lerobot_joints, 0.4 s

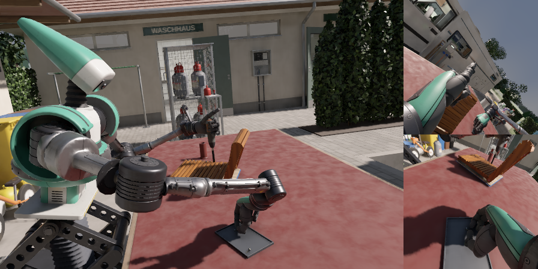R joints 87 44 -91 64 127 -78 -70, 529 -207 5, -32 2 -95, 6 100 0, 0, tips 18 36 106, 19 58 108, 6 44 74, -10 40 66, -21 39 59. L joints 20 40 4 103 123 -49 15, 543 203 252, -2 -100 4, -99 1 -17, 0, tips 65 -95 79, 22 -36 71, 5 -40 75, -11 -35 73, -28 -42 74. Torso joints 181. Base. Camera 361 -936 481, 11 97 -22, 99 -14 -9
{"right_j1.pos": 87.0, "right_j2.pos": 43.8, "right_j3.pos": -91.4, "right_j4.pos": 63.9, "right_j5.pos": 127.4, "right_j6.pos": -77.5, "right_j7.pos": -69.9, "right_grip.pos": 0, "right_thumb_x.pos": 17.8, "right_thumb_y.pos": 36.0, "right_thumb_z.pos": 106.2, "right_index_x.pos": 18.9, "right_index_y.pos": 57.5, "right_index_z.pos": 107.8, "right_middle_x.pos": 6.0, "right_middle_y.pos": 43.6, "right_middle_z.pos": 74.0, "right_ring_x.pos": -9.6, "right_ring_y.pos": 39.7, "right_ring_z.pos": 66.2, "right_little_x.pos": -20.8, "right_little_y.pos": 39.4, "right_little_z.pos": 59.2, "left_j1.pos": 20.2, "left_j2.pos": 39.5, "left_j3.pos": 4.2, "left_j4.pos": 103.3, "left_j5.pos": 122.8, "left_j6.pos": -48.7, "left_j7.pos": 15.2, "left_grip.pos": 0, "left_thumb_x.pos": 65.2, "left_thumb_y.pos": -95.3, "left_thumb_z.pos": 79.5, "left_index_x.pos": 22.0, "left_index_y.pos": -35.8, "left_index_z.pos": 71.4, "left_middle_x.pos": 4.6, "left_middle_y.pos": -40.3, "left_middle_z.pos": 75.4, "left_ring_x.pos": -11.0, "left_ring_y.pos": -35.2, "left_ring_z.pos": 73.0, "left_little_x.pos": -27.6, "left_little_y.pos": -42.2, "left_little_z.pos": 73.9, "t1.pos": 181.2, "forward.pos": 0.0, "left.pos": 0.0, "turn_left.pos": 0.0}

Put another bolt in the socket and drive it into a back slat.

{"right_j1.pos": 87.0, "right_j2.pos": 44.0, "right_j3.pos": -91.4, "right_j4.pos": 64.1, "right_j5.pos": 127.4, "right_j6.pos": -77.4, "right_j7.pos": -69.9, "right_grip.pos": 0, "right_thumb_x.pos": 17.9, "right_thumb_y.pos": 36.7, "right_thumb_z.pos": 106.2, "right_index_x.pos": 18.9, "right_index_y.pos": 56.7, "right_index_z.pos": 107.8, "right_middle_x.pos": 5.7, "right_middle_y.pos": 43.9, "right_middle_z.pos": 74.0, "right_ring_x.pos": -9.6, "right_ring_y.pos": 40.2, "right_ring_z.pos": 65.7, "right_little_x.pos": -20.6, "right_little_y.pos": 39.5, "right_little_z.pos": 59.3, "left_j1.pos": 19.9, "left_j2.pos": 39.4, "left_j3.pos": 4.2, "left_j4.pos": 103.1, "left_j5.pos": 122.7, "left_j6.pos": -48.9, "left_j7.pos": 14.6, "left_grip.pos": 0, "left_thumb_x.pos": 64.9, "left_thumb_y.pos": -95.8, "left_thumb_z.pos": 79.3, "left_index_x.pos": 22.1, "left_index_y.pos": -37.4, "left_index_z.pos": 66.9, "left_middle_x.pos": 4.7, "left_middle_y.pos": -40.8, "left_middle_z.pos": 72.0, "left_ring_x.pos": -11.2, "left_ring_y.pos": -36.1, "left_ring_z.pos": 68.8, "left_little_x.pos": -27.5, "left_little_y.pos": -41.8, "left_little_z.pos": 72.4, "t1.pos": 181.5, "forward.pos": 0.2, "left.pos": 0.0, "turn_left.pos": 0.0}
